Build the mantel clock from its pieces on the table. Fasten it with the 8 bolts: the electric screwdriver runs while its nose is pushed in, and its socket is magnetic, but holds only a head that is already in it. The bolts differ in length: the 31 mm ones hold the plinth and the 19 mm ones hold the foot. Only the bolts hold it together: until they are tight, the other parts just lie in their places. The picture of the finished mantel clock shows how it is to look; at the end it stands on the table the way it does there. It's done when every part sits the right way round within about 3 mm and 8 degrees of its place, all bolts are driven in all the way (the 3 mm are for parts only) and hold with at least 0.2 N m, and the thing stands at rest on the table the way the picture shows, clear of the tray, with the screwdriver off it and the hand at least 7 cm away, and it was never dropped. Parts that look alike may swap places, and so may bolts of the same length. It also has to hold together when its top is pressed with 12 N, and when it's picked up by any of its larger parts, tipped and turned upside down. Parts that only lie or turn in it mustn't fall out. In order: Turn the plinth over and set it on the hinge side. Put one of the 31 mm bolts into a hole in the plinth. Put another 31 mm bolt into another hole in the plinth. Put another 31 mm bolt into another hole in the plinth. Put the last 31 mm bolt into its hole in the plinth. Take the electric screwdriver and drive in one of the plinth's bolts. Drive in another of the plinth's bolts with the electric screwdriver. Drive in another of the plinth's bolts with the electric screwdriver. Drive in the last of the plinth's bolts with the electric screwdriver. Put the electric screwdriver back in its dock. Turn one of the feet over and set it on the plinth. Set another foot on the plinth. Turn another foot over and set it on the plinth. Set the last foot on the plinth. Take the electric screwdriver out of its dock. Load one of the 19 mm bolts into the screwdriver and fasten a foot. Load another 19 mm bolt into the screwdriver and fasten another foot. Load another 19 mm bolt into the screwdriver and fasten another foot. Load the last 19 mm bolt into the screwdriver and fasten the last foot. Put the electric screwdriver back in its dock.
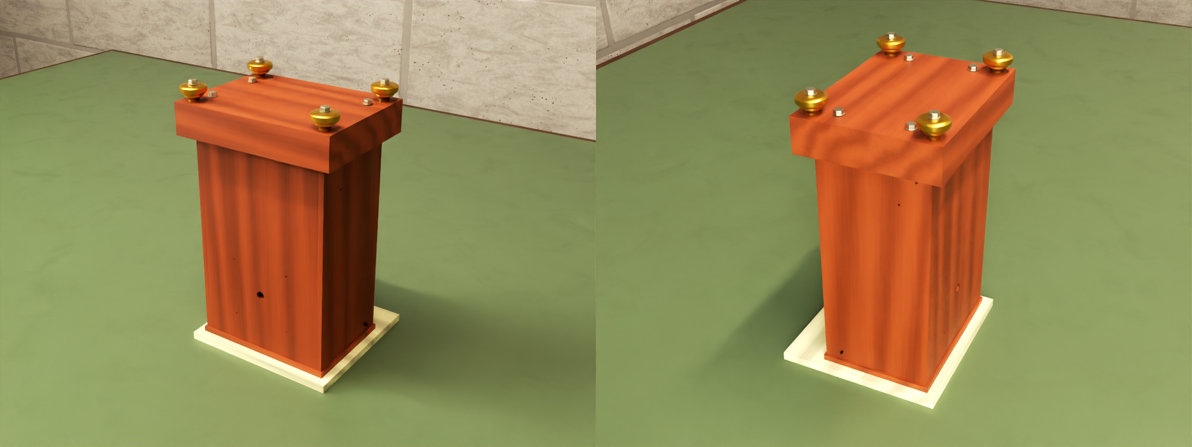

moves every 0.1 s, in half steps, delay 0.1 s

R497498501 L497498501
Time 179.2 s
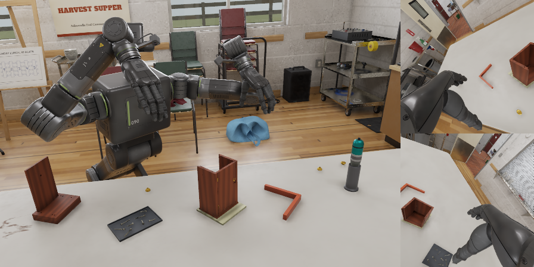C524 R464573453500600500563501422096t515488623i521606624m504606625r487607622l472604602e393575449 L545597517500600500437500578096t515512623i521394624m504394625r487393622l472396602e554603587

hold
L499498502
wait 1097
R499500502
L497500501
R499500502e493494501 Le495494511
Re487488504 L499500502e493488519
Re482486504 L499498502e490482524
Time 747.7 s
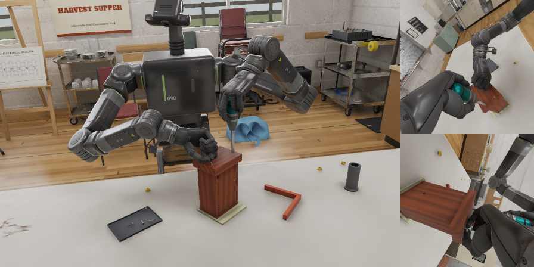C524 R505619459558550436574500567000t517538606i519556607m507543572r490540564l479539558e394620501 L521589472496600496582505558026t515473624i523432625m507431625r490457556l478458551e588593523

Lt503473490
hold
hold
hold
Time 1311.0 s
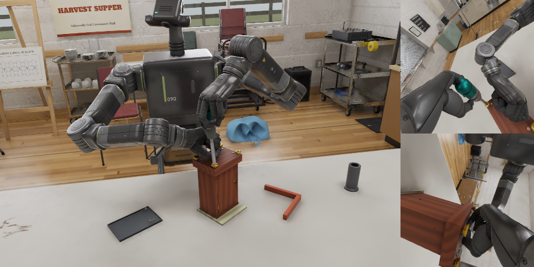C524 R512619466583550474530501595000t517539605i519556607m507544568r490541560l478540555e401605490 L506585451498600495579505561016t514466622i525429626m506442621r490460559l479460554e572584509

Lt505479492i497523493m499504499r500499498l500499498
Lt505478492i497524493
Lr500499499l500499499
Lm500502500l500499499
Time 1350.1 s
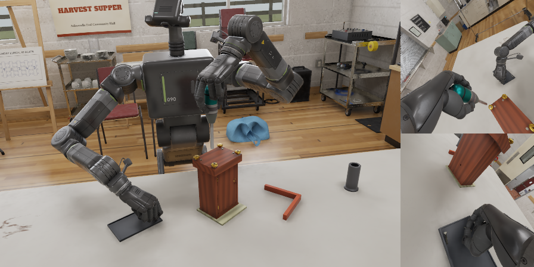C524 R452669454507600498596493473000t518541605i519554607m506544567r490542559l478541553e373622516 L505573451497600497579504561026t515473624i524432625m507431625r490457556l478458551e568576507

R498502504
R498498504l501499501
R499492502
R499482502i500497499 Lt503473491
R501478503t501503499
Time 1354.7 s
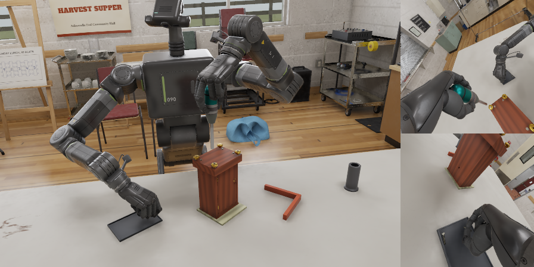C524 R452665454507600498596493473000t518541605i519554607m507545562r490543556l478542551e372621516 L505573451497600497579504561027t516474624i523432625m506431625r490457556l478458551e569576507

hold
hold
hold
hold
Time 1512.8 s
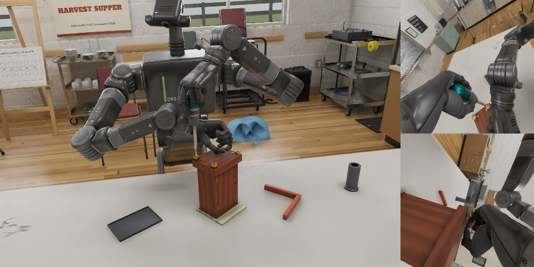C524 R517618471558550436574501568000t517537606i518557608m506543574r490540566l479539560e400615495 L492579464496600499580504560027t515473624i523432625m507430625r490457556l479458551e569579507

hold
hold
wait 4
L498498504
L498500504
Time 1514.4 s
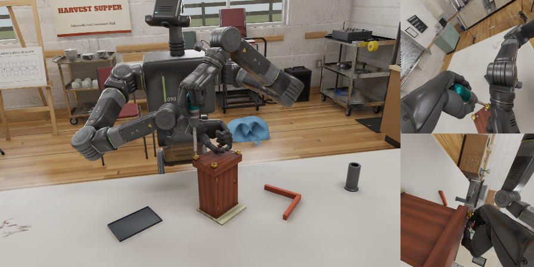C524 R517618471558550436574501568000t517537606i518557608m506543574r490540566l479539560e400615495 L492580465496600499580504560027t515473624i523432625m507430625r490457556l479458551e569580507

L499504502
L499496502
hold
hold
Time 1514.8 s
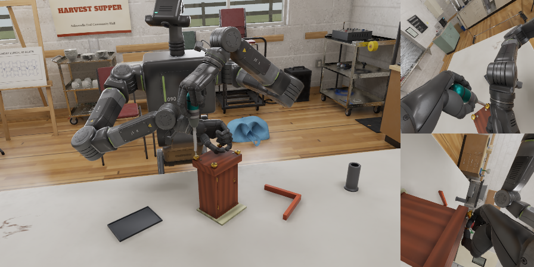C524 R517618471558550436574501568000t517537606i518557608m506543574r490540566l479539560e400615495 L492580465496600499580504560027t515473624i523432625m507430625r490457556l479458551e569580507

hold
L499496502
hold
hold
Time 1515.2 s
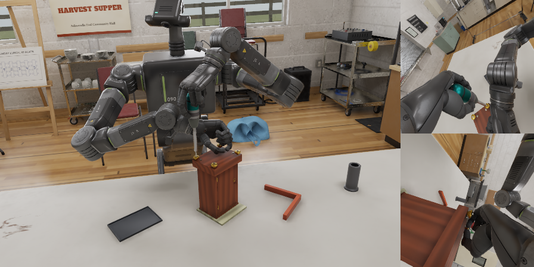C524 R517618471558550436574501568000t517537606i518557608m506543574r490540566l479539560e400615495 L492581464496600499580504560027t515473624i523432625m507430625r490457556l479458551e569580507

hold
L499494502
L499492502
L499490502
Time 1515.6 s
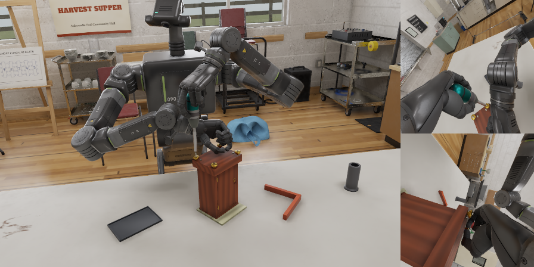C524 R517618471558550436574501568000t517537606i518557608m506543574r490540566l479539560e400615495 L492580464496600499580504560027t515473624i523432625m507430625r490457556l479458551e569580507

hold
hold
hold
hold
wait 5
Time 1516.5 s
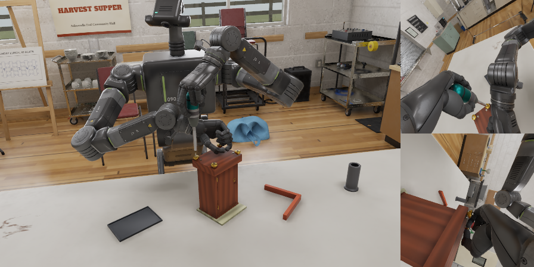C524 R517618471558550436574501568000t517537606i518557608m506543574r490540566l479539560e400615495 L492580464496600499580504560027t515473624i523432625m507430625r490457556l479458551e569579507

hold
hold
hold
hold
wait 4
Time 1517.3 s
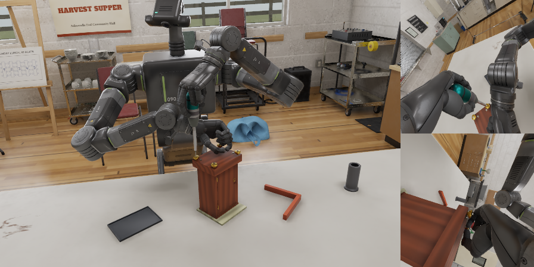C524 R517618471558550436574501568000t517537606i518557608m506543574r490540566l479539560e400615495 L492580464496600499580504560027t515473624i523432625m507430625r490457556l479458551e569580507

hold
hold
hold
hold
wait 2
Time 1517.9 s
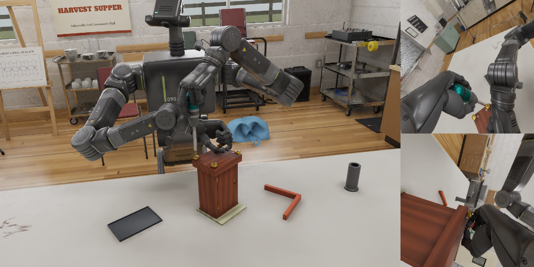C524 R517618471558550436574501568000t517537606i518557608m506543574r490540566l479539560e400615495 L492580464496600499580504560027t515473624i523432625m507430625r490457556l479458551e569579507

hold
hold
hold
hold
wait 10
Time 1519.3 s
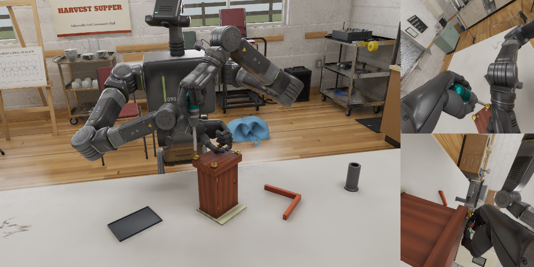C524 R517618471558550436574501568000t517537606i518557608m506543574r490540566l479539560e400615495 L492580464496600499580504560027t515473624i523432625m507430625r490457556l479458551e569580507

L499498502
hold
L501500503
hold
L499498502
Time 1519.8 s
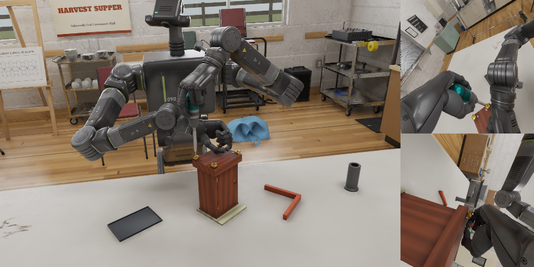C524 R517618471558550436574501568000t517537606i518557608m506543574r490540566l479539560e400615495 L492580464496600499580504560027t515473624i523432625m507430625r490457556l479458551e569580507

L498498504
L498500504
L499504502
L500498500
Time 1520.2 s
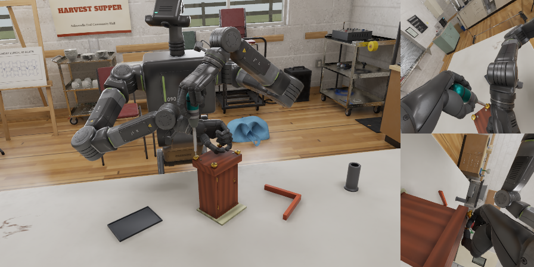C524 R517618471558550436574501568000t517537606i518557608m506543574r490540566l479539560e400615495 L492580464495600498580505560027t515473624i523432625m507430625r490457556l479458551e569580507

hold
hold
hold
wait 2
L497498501
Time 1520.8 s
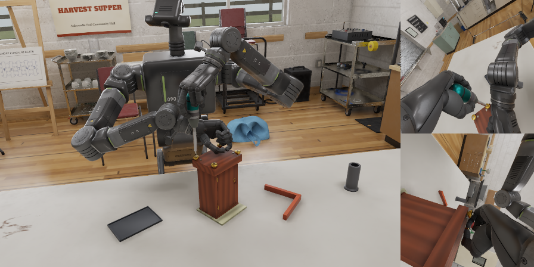C524 R517618471558550436574501568000t517537606i518557608m506543574r490540566l479539560e400615495 L492580464496600499580504560027t515473624i523432625m507430625r490457556l479458551e569580507

L498496499
L500494500
hold
hold
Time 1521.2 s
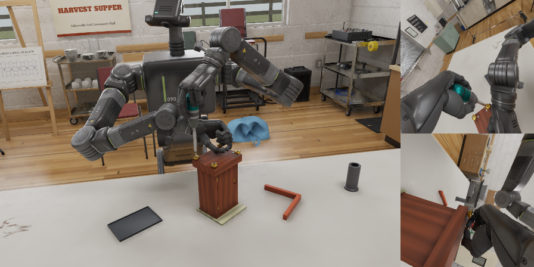C524 R517618471558550436574501568000t517537606i518557608m506543574r490540566l479539560e400615495 L492580464496600499580504560027t515473624i523432625m507430625r490457556l479458551e569580507

L498494504
hold
hold
hold
hold
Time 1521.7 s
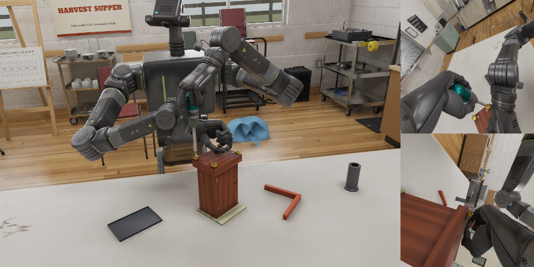C524 R517618471558550436574501568000t517537606i518557608m506543574r490540566l479539560e400615495 L492580464496600499580504560027t515473624i523432625m507430625r490457556l479458551e569580507

hold
hold
hold
hold
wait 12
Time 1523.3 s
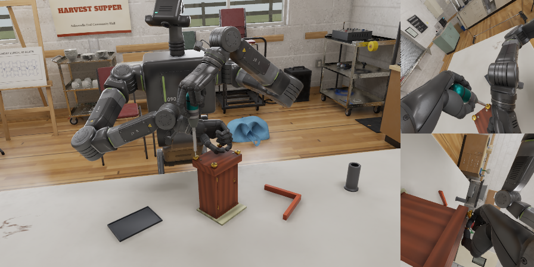C524 R517618471558550436574501568000t517537606i518557608m506543574r490540566l479539560e400615495 L492580464496600499580504560027t515473624i523432625m507430625r490457556l479458551e569580507

hold
hold
hold
hold
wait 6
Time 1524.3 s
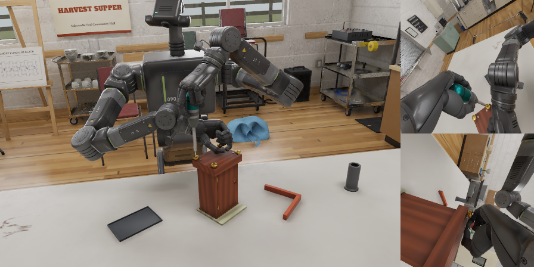C524 R517618471558550436574501568000t517537606i518557608m506543574r490540566l479539560e400615495 L492580464496600499580504560027t515473624i523432625m507430625r490457556l479458551e569580507

hold
hold
hold
hold
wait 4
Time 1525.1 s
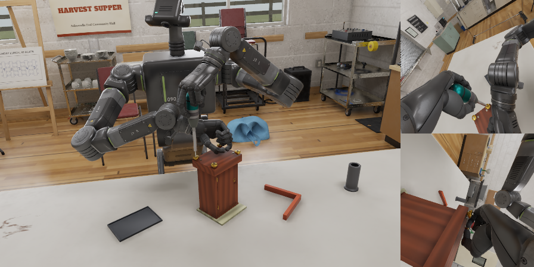C524 R517618471558550436574501568000t517537606i518557608m506543574r490540566l479539560e400615495 L492580464496600499580504560027t515473624i523432625m507430625r490457556l479458551e569580507

hold
hold
L500494504
L501494507
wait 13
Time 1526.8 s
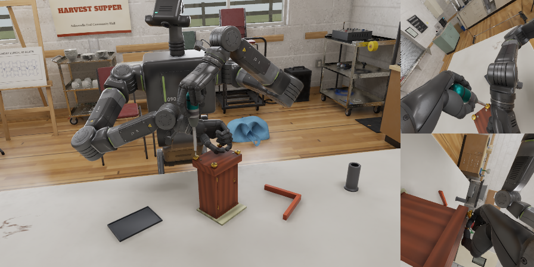C524 R517618471558550436574501568000t517537606i518557608m506543574r490540566l479539560e400615495 L492580464496600499580504560027t515473624i523432625m507430625r490457556l479458551e569580507

hold
hold
hold
hold
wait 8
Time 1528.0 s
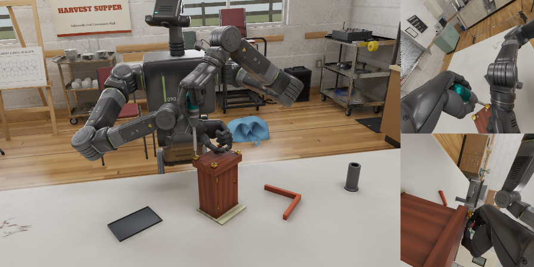C524 R517618471558550436574501568000t517537606i518557608m506543574r490540566l479539560e400615495 L492580464496600499580504560027t515473624i523432625m507430625r490457556l479458551e569580507

hold
Lt500485496
hold
hold
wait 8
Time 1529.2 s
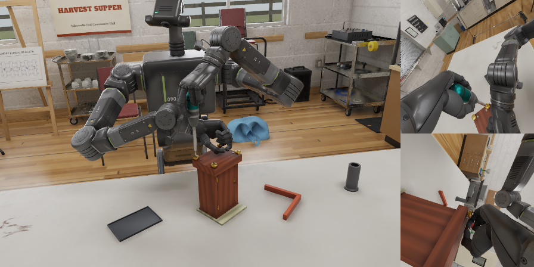C524 R517618471558550436574501568000t517537606i518557608m506543574r490540566l479539560e400615495 L492580464496600499580504560027t515473624i523432625m507430625r490457556l479458551e569580507

hold
hold
L499498502
hold
L499498502
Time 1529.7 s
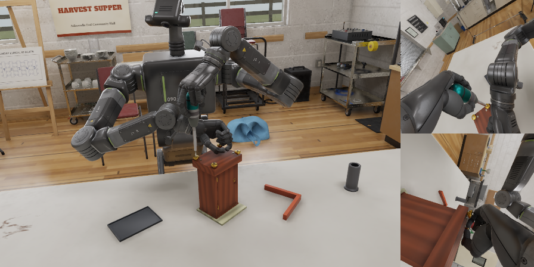C524 R517618471558550436574501568000t517537606i518557608m506543574r490540566l479539560e400615495 L492580464496600499580504560027t515473624i523432625m507430625r490457556l479458551e569580507

L499498502
Lt501485496
L501498503
L501500503
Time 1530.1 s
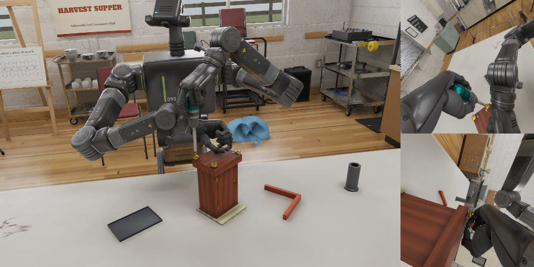C524 R517618471558550436574501568000t517537606i518557608m506543574r490540566l479539560e400615495 L492580464496600499580504560027t515473624i523432625m507430625r490457556l479458551e569580507

L498504504
L499496502
L500496500
hold
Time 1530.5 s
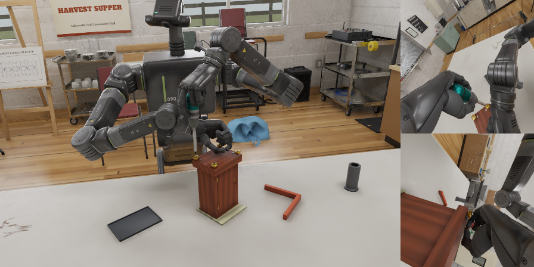C524 R517618471558550436574501568000t517537606i518557608m506543574r490540566l479539560e400615495 L492580464496600499580504560027t515473624i523432625m507430625r490457556l479458551e569580507

L499498502
hold
hold
L499498502
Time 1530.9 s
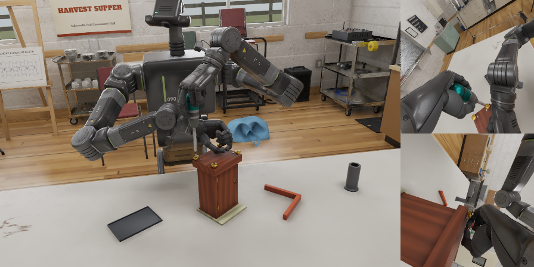C524 R517618471558550436574501568000t517537606i518557608m506543574r490540566l479539560e400615495 L492580464496600499580504560027t515473624i523432625m507430625r490457556l479458551e569580507

L498498499
L498494499
hold
hold
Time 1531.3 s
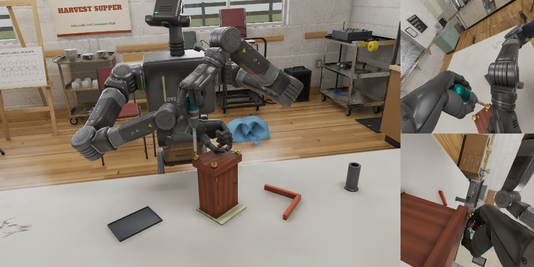C524 R517618471558550436574501568000t517537606i518557608m506543574r490540566l479539560e400615495 L492580463496600499580504560027t515473624i523432625m507430625r490457556l479458551e569580507

hold
hold
hold
hold
hold
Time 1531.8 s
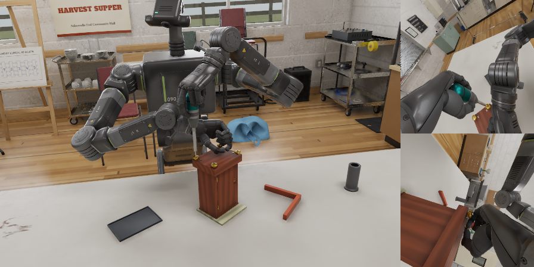C524 R517618471558550436574501568000t517537606i518557608m506543574r490540566l479539560e400615495 L492580464496600499580504560027t515473624i523432625m507430625r490457556l479458551e569580507

hold
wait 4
Lt500485496
hold
hold
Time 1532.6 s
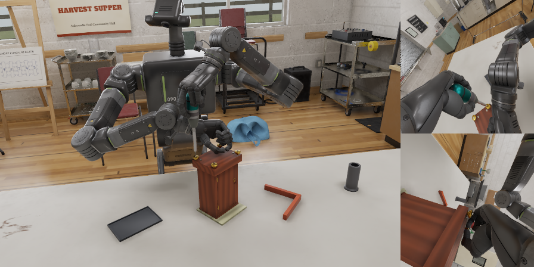C524 R517618471558550436574501568000t517537606i518557608m506543574r490540566l479539560e400615495 L492580464496600499580504560027t515473624i523432625m507430625r490457556l479458551e569580507

hold
hold
hold
hold
hold
